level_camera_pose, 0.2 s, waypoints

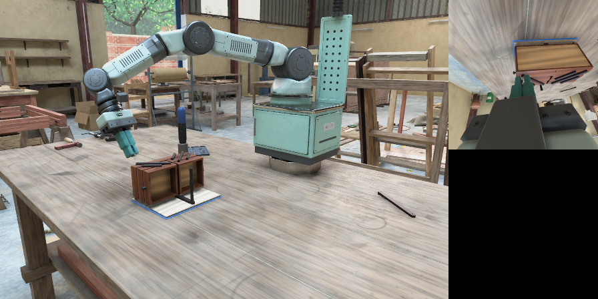R -268 246 904, 44 84 -30, 56 1 83, 6. Camera 389, 0 26 97, 100 1 0
R433562476544584470556501583006

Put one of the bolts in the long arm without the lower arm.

R435563475544584470556501583004
